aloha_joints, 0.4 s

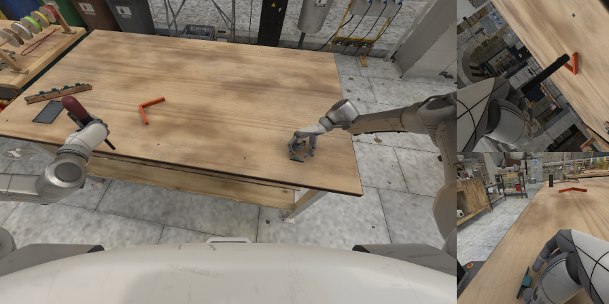R joints 63 52 -119 57 -7 69 90, 516 -296 18, -61 16 -78, 27 96 0, 17, tips 16 27 122, 18 74 123, 6 47 80, -11 43 71. L joints 59 90 -120 127 -50 -78 49, 513 458 240, 70 71 -7, -70 70 12, 0, tips 23 -68 113, 22 -45 68, 6 -43 69, -11 -41 63. Torso joints 758. Base. Head 0 58. Camera 124 1 681, 53 0 -85, 0 -100 0
[1.028, 1.575, -2.099, 2.225, -0.875, -1.356, 0.857, 0.00, 0.023, -0.068, 0.113, 0.022, -0.045, 0.068, 0.006, -0.043, 0.069, -0.011, -0.041, 0.063, 1.093, 0.914, -2.075, 1.001, -0.128, 1.204, 1.562, 0.16, 0.016, 0.027, 0.122, 0.018, 0.074, 0.123, 0.006, 0.047, 0.080, -0.011, 0.043, 0.071, 0.758, 0.000, 0.000, 0.000, 0.000, 1.013]

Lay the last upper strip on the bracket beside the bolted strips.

[1.030, 1.578, -2.099, 2.227, -0.872, -1.350, 0.860, 0.00, 0.024, -0.071, 0.111, 0.022, -0.045, 0.067, 0.006, -0.050, 0.065, -0.012, -0.044, 0.059, 1.073, 0.911, -2.067, 1.022, -0.129, 1.176, 1.552, 0.16, 0.016, 0.027, 0.122, 0.018, 0.074, 0.123, 0.006, 0.047, 0.080, -0.011, 0.043, 0.071, 0.758, 0.000, 0.000, 0.000, 0.000, 1.013]
